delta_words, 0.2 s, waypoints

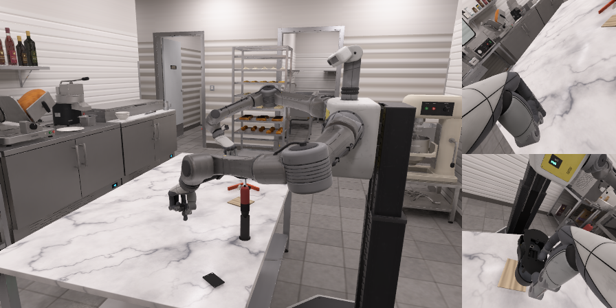R 5 453 1613, 12 99 6, 60 -2 -80, 15, tips 16 29 122, 18 72 124, 7 48 70, -11 46 62. L -154 469 990, 0 100 0, 62 0 -78, 0, tips 22 -47 87, 19 -51 134, 7 -47 80, -11 -43 71. Base. Camera 1424, 0 24 97, 100 0 0

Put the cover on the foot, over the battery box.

R left 1 down 12 tipaway 1 ccw 1 tipright 1 close 14t500503500i501496499m500500500r500499501 L right 0 tipaway 0t500499500i499499501m500500499r500500500 B500499500
